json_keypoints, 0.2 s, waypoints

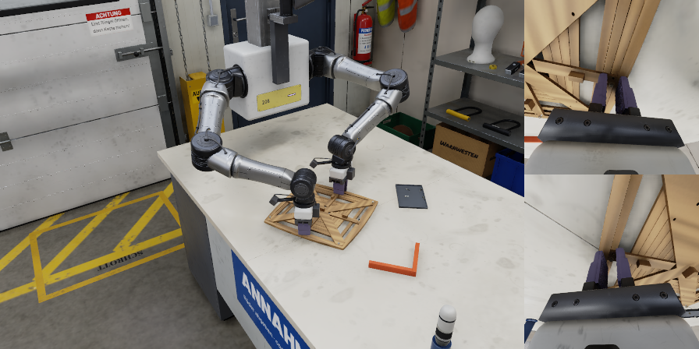R 592 -226 26, 0 0 -100, -77 63 0, 17. L 472 14 27, 0 0 -100, -50 86 0, 17. Base. Camera 1524 -851 896, -77 40 -51, 49 87 -6
{"right": {"points": [591.4, -226.4, 145.6, 605.9, -237.5, 25.6, 577.3, -214.1, 25.7]}, "left": {"points": [471.9, 13.8, 147.1, 462.2, 29.9, 27.1, 480.8, -2.1, 27.0]}, "base": [0.0, 0.0, 0.000]}

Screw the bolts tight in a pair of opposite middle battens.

{"right": {"points": [592.0, -226.6, 146.1, 610.1, -229.5, 26.1, 573.8, -222.5, 26.1]}, "left": {"points": [471.6, 13.7, 146.5, 455.5, 23.4, 26.5, 487.0, 3.9, 26.4]}}
